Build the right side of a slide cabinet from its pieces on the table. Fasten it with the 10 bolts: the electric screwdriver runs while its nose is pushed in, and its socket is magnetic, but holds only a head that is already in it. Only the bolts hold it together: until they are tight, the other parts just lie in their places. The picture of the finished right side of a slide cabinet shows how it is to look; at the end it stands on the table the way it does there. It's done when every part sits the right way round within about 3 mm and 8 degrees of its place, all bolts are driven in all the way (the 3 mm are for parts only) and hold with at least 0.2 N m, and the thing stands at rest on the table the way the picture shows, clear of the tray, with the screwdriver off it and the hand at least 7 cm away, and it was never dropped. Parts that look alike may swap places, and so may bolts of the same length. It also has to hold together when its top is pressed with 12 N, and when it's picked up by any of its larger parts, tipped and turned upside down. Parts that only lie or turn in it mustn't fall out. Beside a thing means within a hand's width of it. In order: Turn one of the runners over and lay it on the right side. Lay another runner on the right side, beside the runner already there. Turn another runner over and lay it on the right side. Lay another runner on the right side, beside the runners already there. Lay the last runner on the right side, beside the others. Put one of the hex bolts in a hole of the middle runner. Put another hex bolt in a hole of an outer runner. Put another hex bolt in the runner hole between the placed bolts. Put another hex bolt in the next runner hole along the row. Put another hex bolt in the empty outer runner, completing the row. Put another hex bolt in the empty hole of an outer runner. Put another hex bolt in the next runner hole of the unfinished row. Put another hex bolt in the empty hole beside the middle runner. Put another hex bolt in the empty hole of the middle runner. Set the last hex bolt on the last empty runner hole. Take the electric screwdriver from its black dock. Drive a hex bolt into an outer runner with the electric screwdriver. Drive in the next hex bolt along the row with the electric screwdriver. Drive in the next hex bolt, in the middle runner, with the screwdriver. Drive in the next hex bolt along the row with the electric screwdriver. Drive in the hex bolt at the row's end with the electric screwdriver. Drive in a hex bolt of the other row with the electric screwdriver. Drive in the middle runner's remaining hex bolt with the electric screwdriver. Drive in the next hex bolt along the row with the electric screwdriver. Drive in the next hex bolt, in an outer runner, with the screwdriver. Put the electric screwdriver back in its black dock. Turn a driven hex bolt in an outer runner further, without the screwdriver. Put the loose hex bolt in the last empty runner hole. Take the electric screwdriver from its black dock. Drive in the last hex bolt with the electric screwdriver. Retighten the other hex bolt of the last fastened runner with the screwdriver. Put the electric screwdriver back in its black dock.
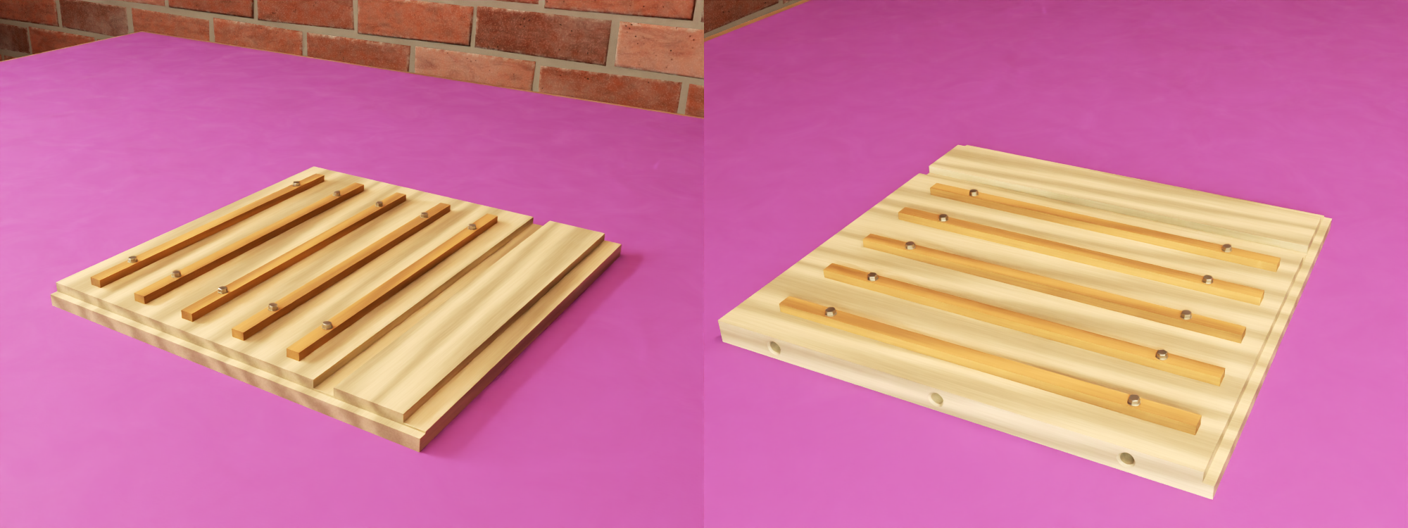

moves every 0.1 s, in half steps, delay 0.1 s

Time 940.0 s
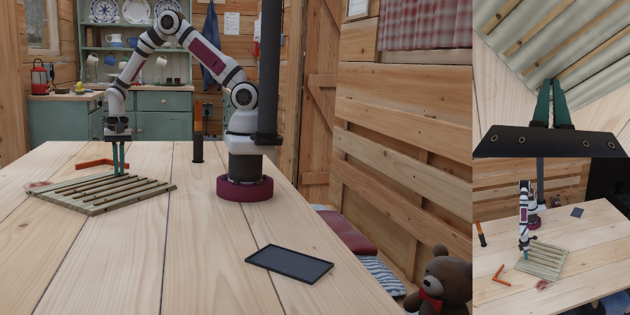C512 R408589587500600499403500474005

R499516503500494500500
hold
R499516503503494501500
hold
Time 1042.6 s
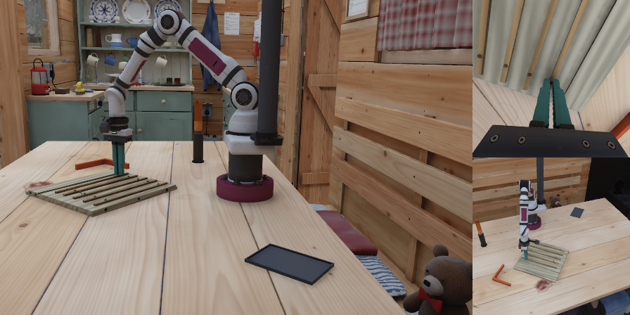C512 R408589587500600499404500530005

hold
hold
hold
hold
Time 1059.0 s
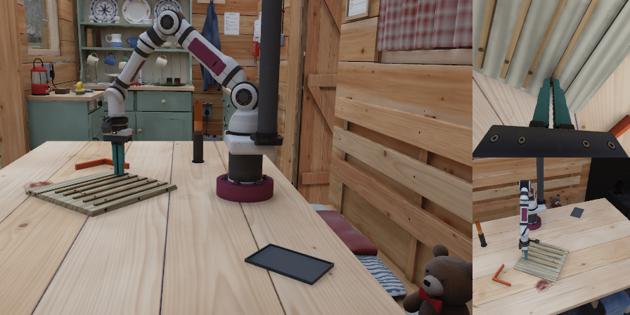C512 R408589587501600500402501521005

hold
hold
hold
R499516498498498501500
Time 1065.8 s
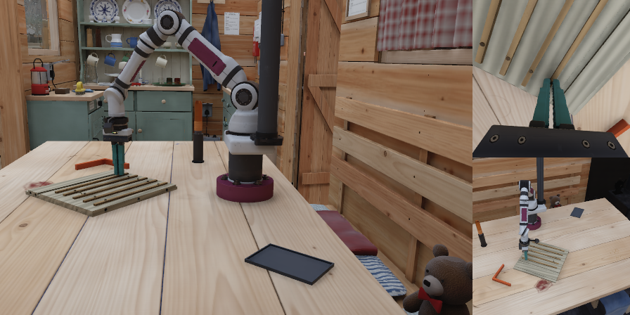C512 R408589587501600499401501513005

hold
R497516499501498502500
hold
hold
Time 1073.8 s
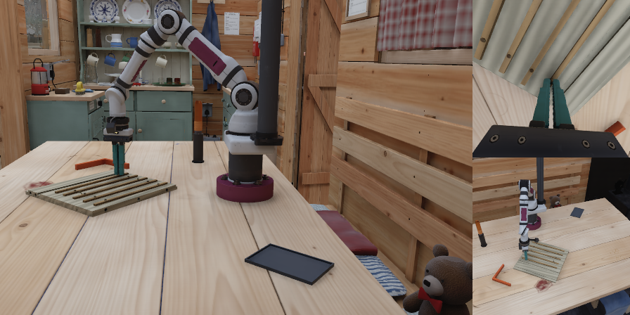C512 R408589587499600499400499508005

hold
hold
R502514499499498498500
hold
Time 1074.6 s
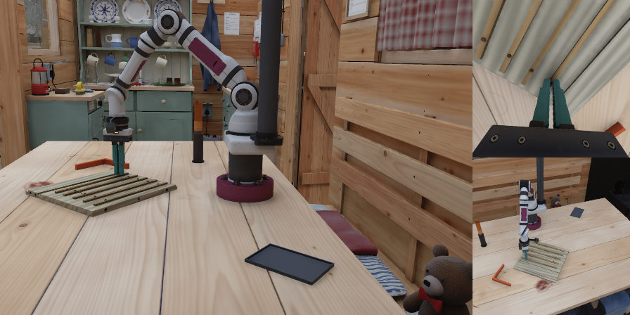C512 R408589587500600499400500507005

hold
hold
hold
hold
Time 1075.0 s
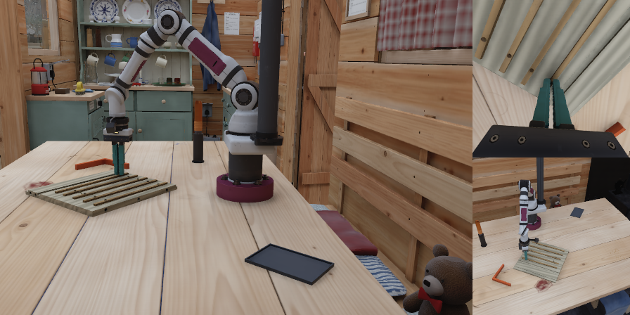C512 R408589587500600499400500507005

hold
hold
hold
hold
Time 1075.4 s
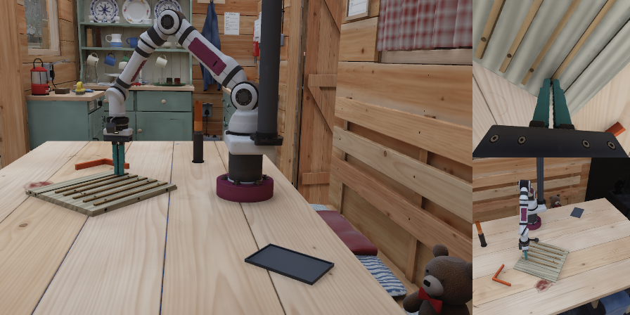C512 R408589587500600499400500507005

hold
hold
hold
hold
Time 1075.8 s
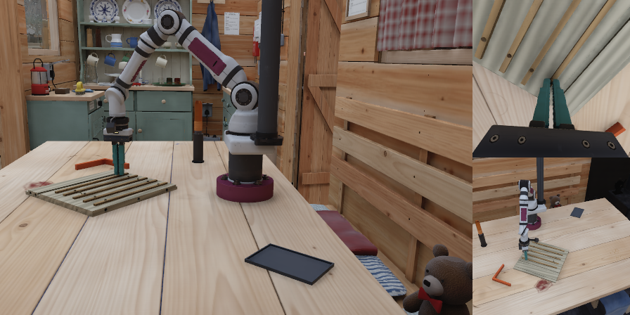C512 R408589587500600499400500507005

hold
hold
hold
hold
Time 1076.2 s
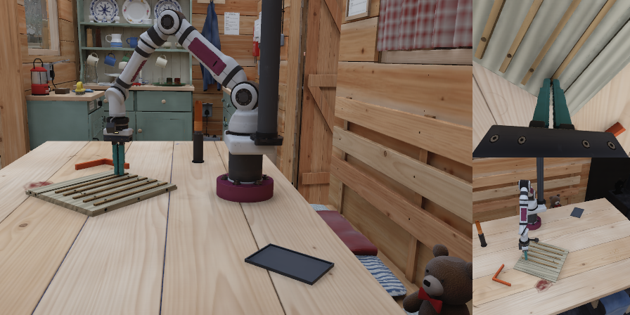C512 R408589587500600499400500507005

hold
hold
hold
hold
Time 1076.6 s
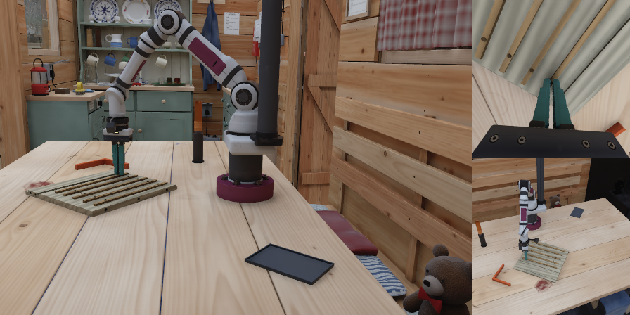C512 R408589587500600498400500507005

hold
hold
hold
hold
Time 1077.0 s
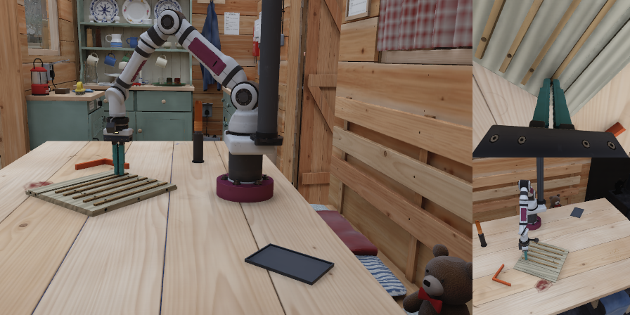C512 R408589587500600498400500507005

hold
hold
hold
hold
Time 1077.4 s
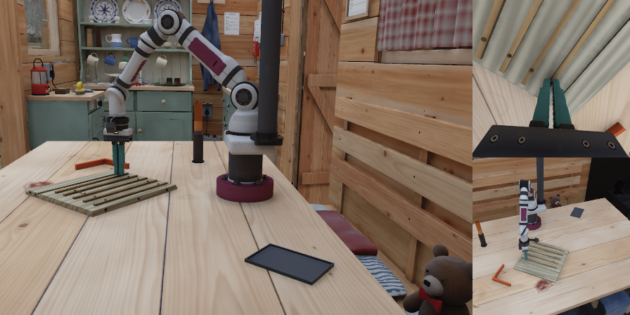C512 R408589587500600498400500507005

hold
hold
hold
hold
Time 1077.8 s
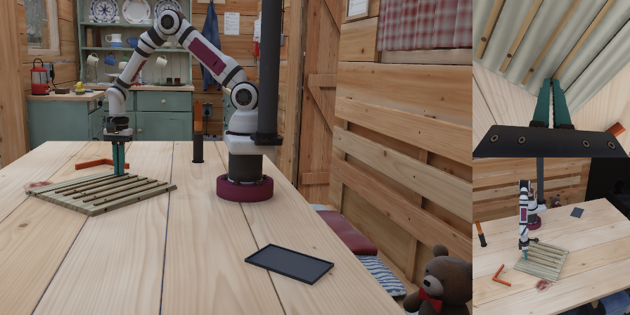C512 R408589587500600498400500507005

hold
R502516499502498499500
hold
R500516500500496500500
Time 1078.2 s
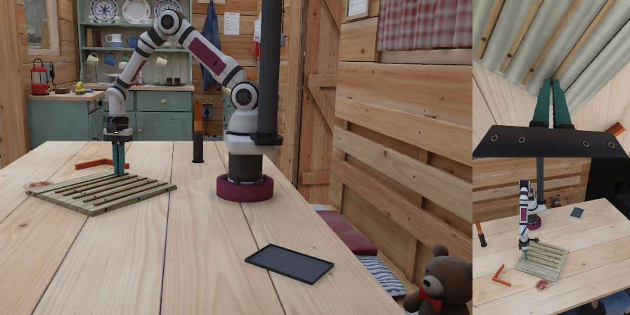C512 R408589587500600499400500507005

hold
hold
R499516498500496500500
hold
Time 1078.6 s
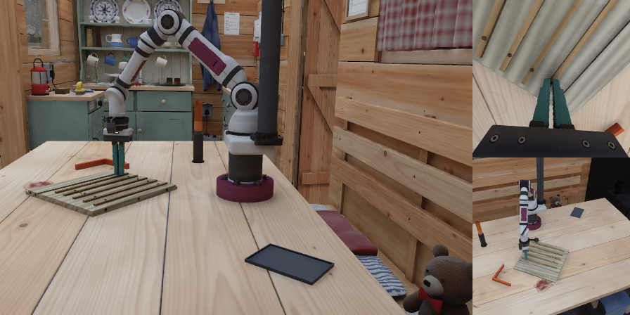C512 R408589587500600499400500506005

hold
R500516500500496500500
hold
hold
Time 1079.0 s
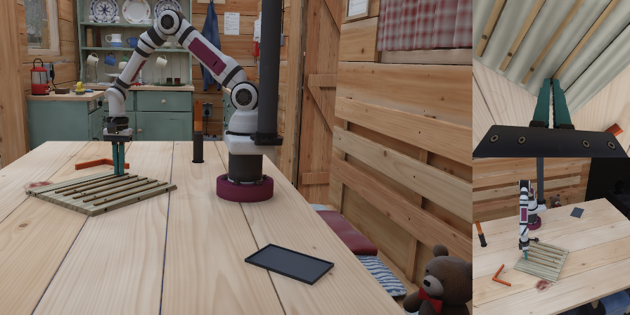C512 R408589587500600499400500504005

R500514500500496500500
hold
hold
R500516500500496500500
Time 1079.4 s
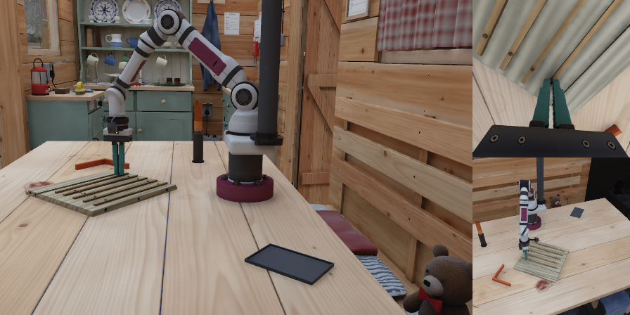C512 R408589587500600499400500502005

hold
hold
R500516500500496500500
hold
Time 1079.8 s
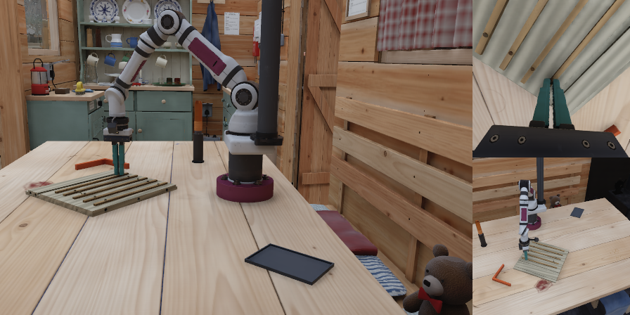C512 R408589587500600499400500501005

R500516500500496500500
hold
R500516500500496500500
hold
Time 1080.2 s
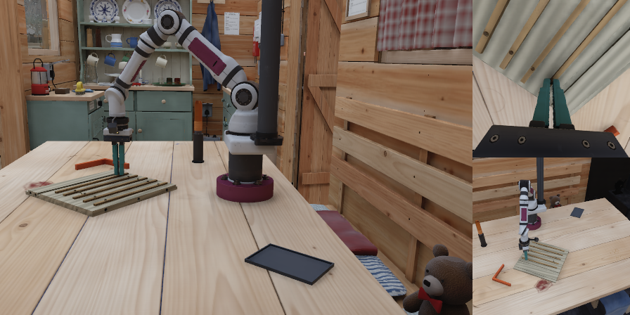C512 R408589587500600499400500499005

R499514498500496500500
hold
R500516500500496500500
hold
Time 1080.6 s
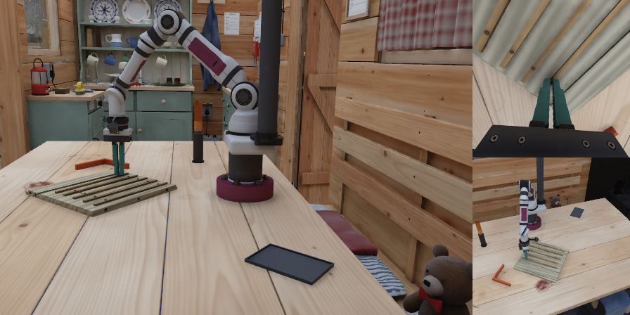C512 R408589587500600499400500498005

R500516500500496500500
hold
hold
R500516500500496500500
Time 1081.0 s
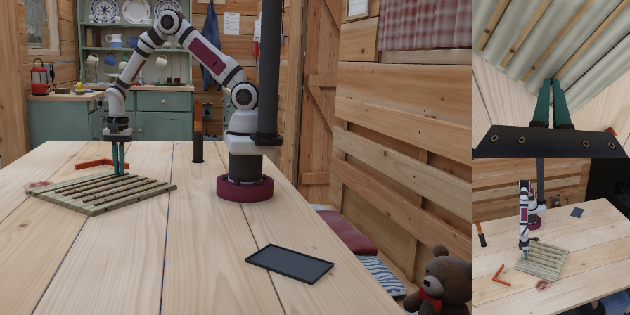C512 R408589587500600499400500496005

hold
hold
R500516500500496500500
hold
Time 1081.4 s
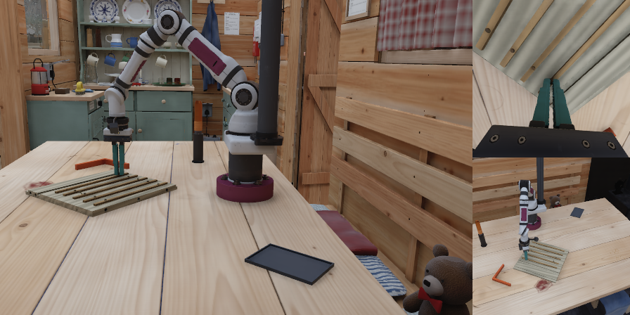C512 R408589587500600499400500495005

hold
R500516500500496500500
hold
R500516500500496500500
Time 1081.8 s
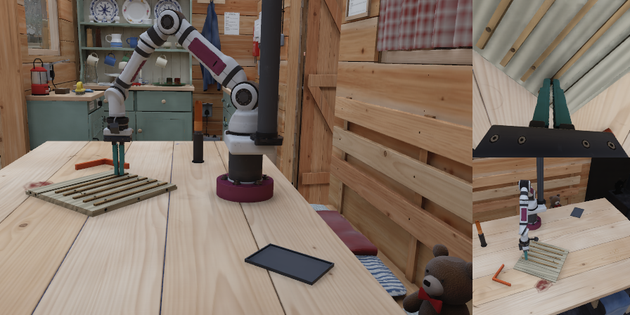C512 R408589587500600499400500493005

hold
R500516500500496500500
hold
hold
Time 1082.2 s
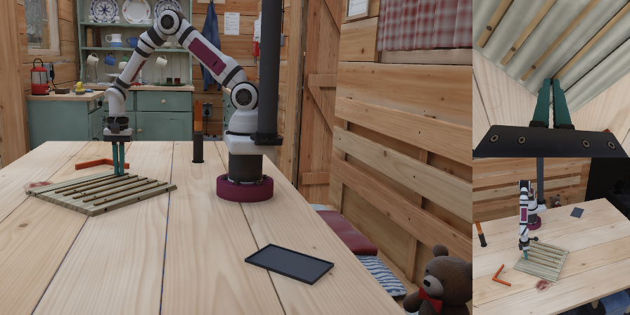C512 R408589587500600499400500492005

R500516500500496500500
hold
R500516500500496500500
hold
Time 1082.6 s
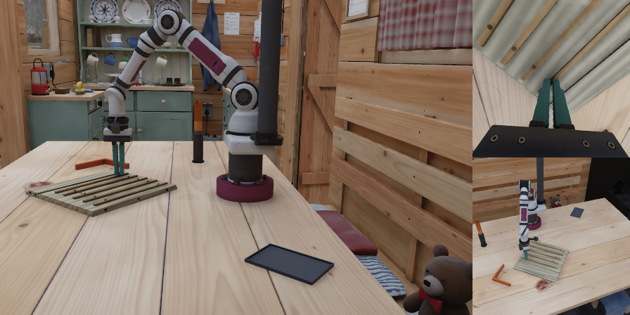C512 R408589587500600499400500490005

R500516500500496500500
hold
R500516500500496500500
hold
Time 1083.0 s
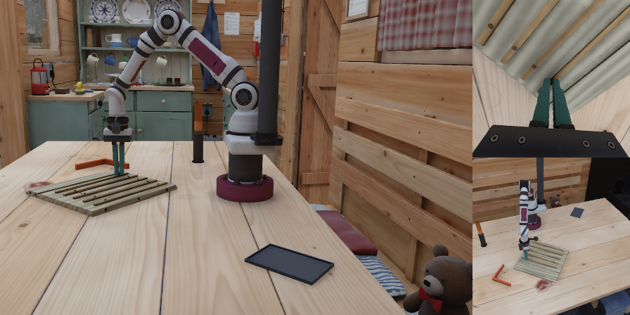C512 R408589587500600499401500489005

R500516500500496500500
hold
R499516498500496500500
R500516500
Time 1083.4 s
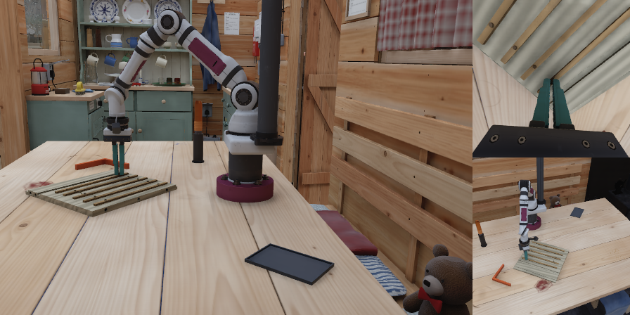C512 R408589587500600499401500487005

R500516500500496500500
hold
R500516500500496500500
R502514499
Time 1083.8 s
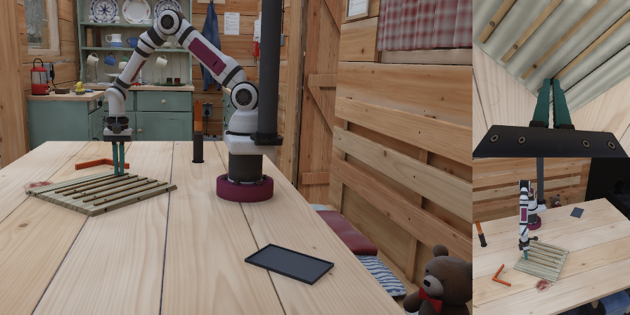C512 R408589587500600499401500485005

hold
R500514500500496500500
hold
hold
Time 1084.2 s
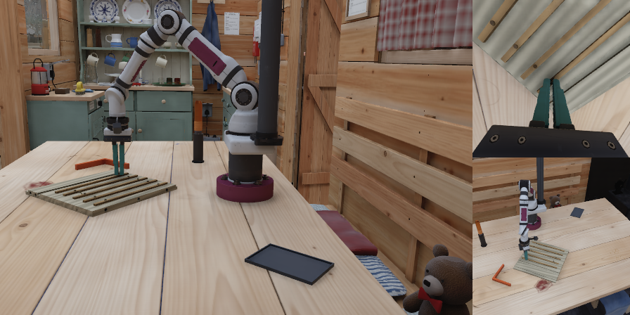C512 R408589587500600499401500484005

R500514500500496500500
hold
hold
R500514500500498500500
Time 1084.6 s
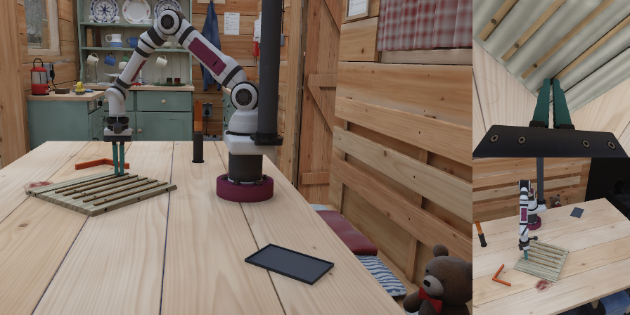C512 R408589587500600499402500482005

R500514500500496500500
hold
R500514500500496500500
R500516500
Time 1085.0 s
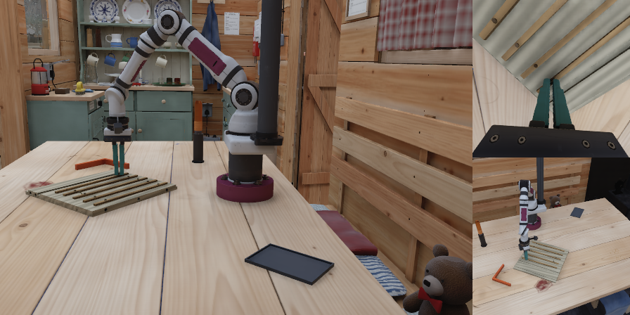C512 R408589587500600499402500481005

hold
R500516500500496500500
hold
hold
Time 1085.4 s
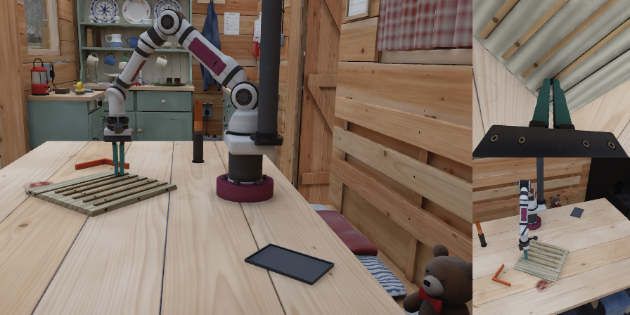C512 R408589587500600499402500480005

R500514500500498500500
hold
hold
R500514500500498500500
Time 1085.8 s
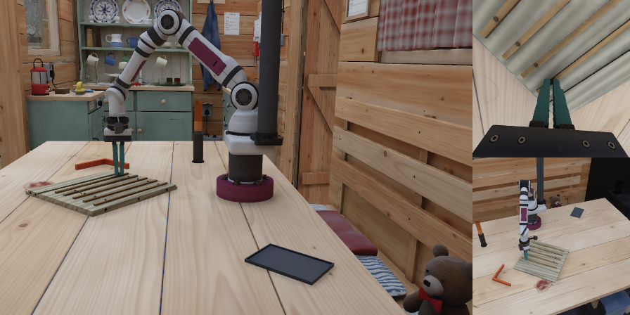C512 R408589587500600499402500479005

hold
hold
hold
hold
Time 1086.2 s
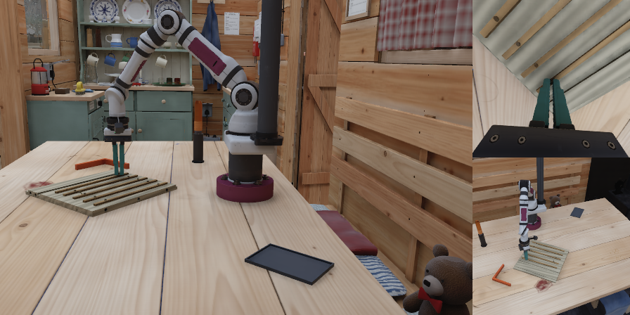C512 R408589587500600499402500478005

hold
hold
hold
hold
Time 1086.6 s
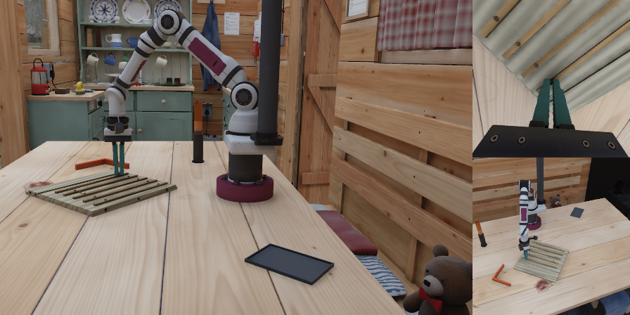C512 R408589587500600499402500478005

hold
R500514500500498500500
R500514500500496500500
R500516500
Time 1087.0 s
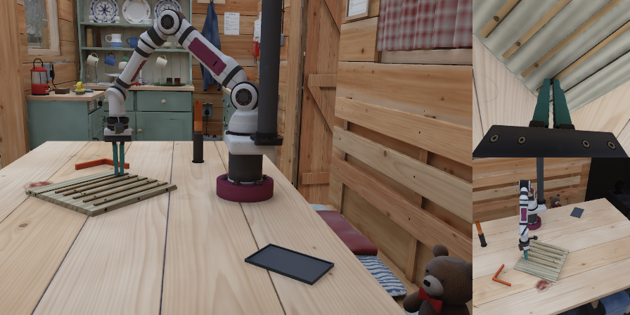C512 R408589587500600499403500478005

R500516500500496500500
R500516500500494500500
hold
R500516500500496500500
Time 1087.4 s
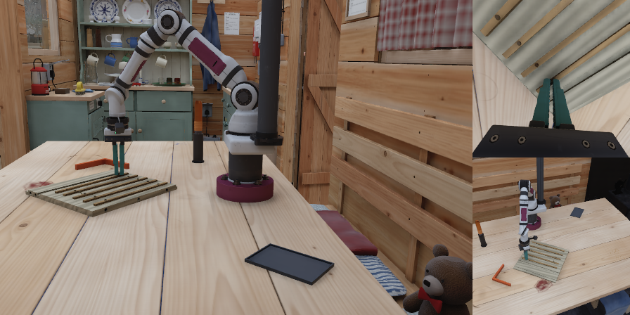C512 R408589587500600499403500475005

R500516500500496500500
R500516500500494500500
hold
R500516500500494500500
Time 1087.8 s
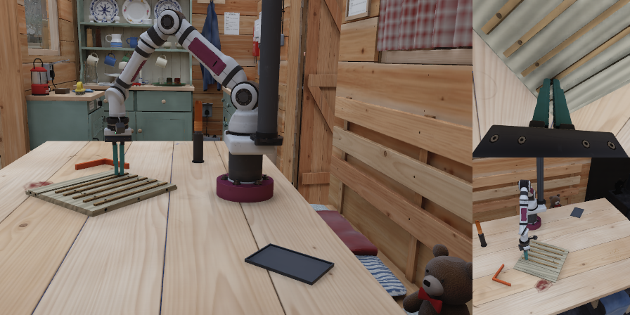C512 R408589587500600499404500473005

hold
R500516500500496500500
R500516500500496500500
R500516500500494500500
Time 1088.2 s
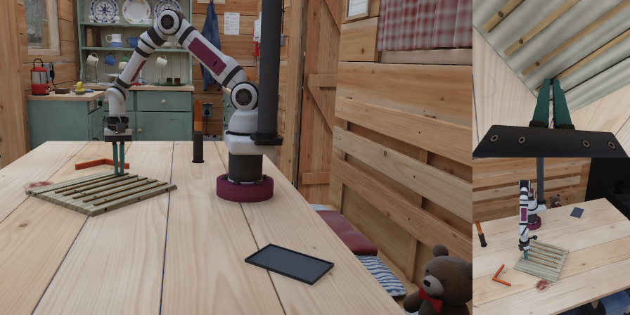C512 R408589587500600499404500471005

hold
R500516500500494500500
hold
R500516500500496500500
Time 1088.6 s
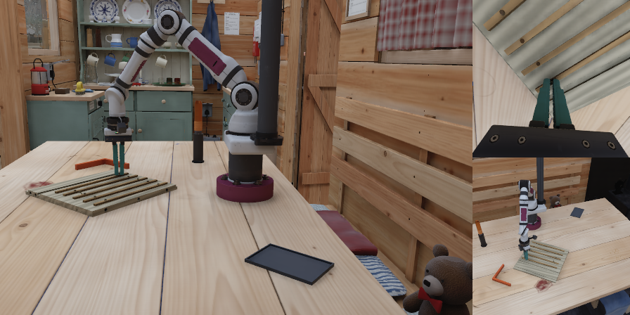C512 R408589587500600499405500468005

R500516500500496500500
R500516500500494500500
hold
R499516498500496500500
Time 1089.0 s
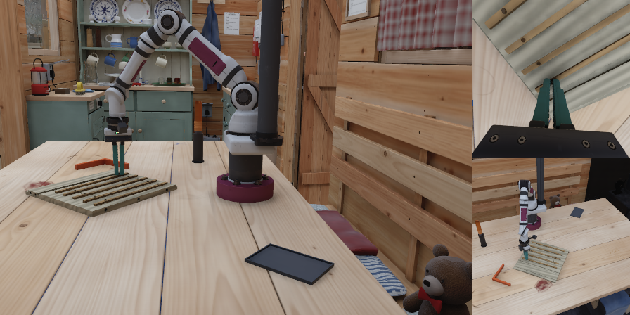C512 R408589587500600499406500466005

R499514498500494500500
hold
R499514498500496500500
R499514498500496500500
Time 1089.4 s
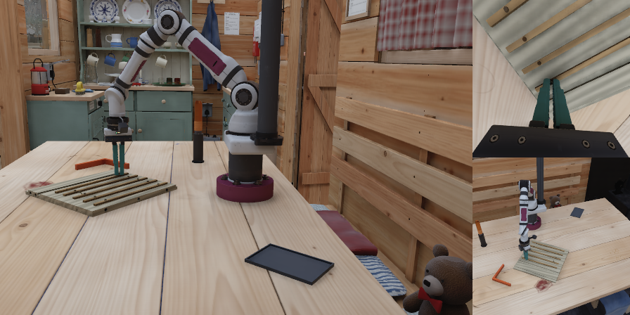C512 R408589587500600499407500463005

R499514498500494500500
hold
R500514500500494500500
hold
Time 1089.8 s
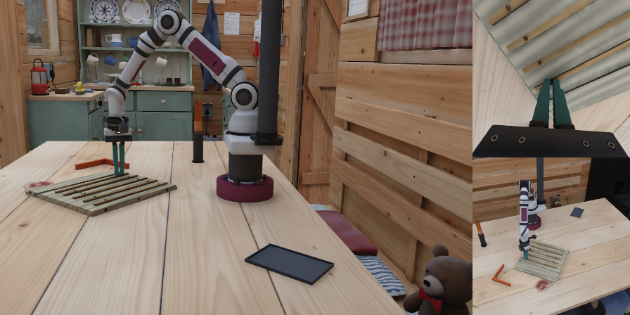C512 R408589587500600499408500461005

R500514500500496500500
R499514498500496500500
R499514498500494500500
hold
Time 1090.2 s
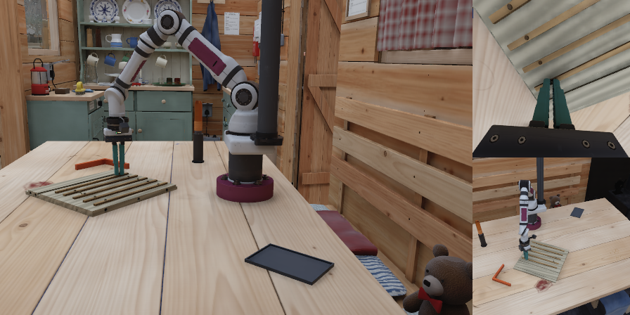C512 R408589587501600499409500459005

R500514500498496501500
R500514500498496501500
R499514498500494500500
hold
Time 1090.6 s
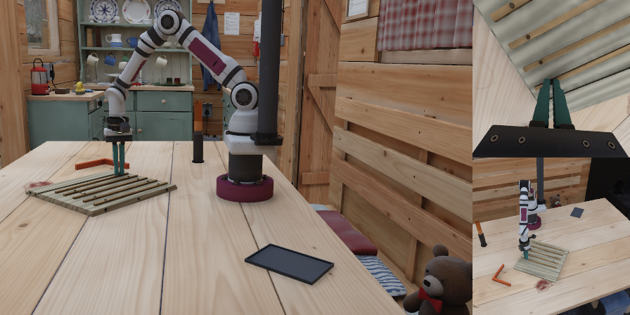C512 R408589587500600499410500457005

R499514498500496500500
R499514498498496501500
R499514498498494501500
hold
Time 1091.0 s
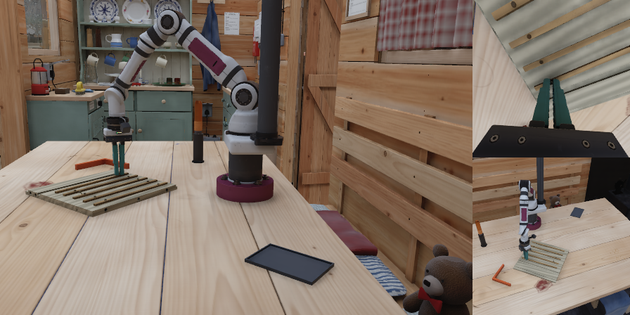C512 R408589587500600499411500454005

R499514498500496500500
R499516498500496500500
R500516500500494500500
hold
